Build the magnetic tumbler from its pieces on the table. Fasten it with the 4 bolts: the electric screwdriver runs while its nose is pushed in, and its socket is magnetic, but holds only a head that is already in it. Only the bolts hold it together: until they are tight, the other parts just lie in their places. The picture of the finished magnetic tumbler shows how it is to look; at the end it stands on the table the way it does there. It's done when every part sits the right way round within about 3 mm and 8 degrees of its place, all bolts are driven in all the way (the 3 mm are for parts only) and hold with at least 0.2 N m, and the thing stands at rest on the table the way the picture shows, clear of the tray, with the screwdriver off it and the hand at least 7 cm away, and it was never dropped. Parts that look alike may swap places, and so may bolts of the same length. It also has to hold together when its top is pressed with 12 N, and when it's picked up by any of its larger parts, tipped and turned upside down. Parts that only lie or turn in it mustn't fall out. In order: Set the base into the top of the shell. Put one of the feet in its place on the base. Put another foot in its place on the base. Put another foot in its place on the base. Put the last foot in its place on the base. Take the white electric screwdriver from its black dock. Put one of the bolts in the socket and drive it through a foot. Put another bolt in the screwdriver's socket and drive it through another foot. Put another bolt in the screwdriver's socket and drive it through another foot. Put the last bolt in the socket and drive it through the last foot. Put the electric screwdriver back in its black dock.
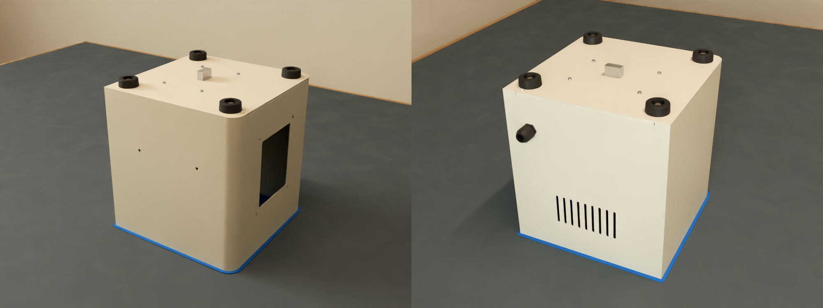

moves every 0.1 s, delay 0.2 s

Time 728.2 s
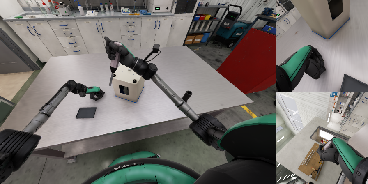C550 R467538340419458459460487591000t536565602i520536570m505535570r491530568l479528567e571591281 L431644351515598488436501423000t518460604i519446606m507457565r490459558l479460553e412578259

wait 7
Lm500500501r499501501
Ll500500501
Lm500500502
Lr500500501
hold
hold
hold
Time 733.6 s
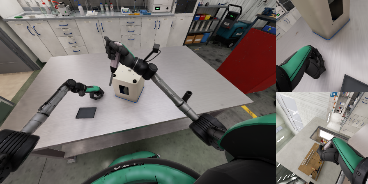C550 R467538340419458459460487591000t536565602i520537570m506535570r491530568l479528567e571591281 L431641351514598488436500423000t518460605i520447607m507456566r490458559l478459554e410578258

L500498500m500499498r500499498l500499498
hold
Lm500499499
hold
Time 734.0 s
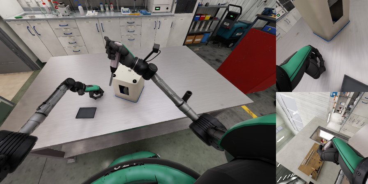C550 R467538340419458459460487591000t536565602i520536570m506535570r491530568l479528567e571591281 L431640351515598488436500423000t518460605i520447607m507455563r490457556l478458551e410577258

Rt497507495
hold
Rm499508486
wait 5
Rt498506497 L500499499499499500500
L500497499498499499500
L500495499496498497500
L500493498494496496500
Rm500508486 L500492496492495495500
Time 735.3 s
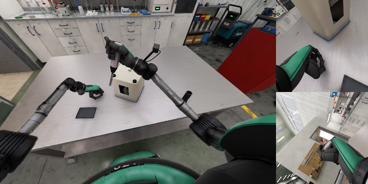C550 R467538340419458459460487591000t536565602i520536570m505535570r491530568l479528567e571591281 L431639351517597485437499422000t518460605i520447607m507455563r490457556l478458551e410577259

Rr499511483 L500491495491495494500
L501492493491495493500
L500494492491495493500
L499495491491495493500
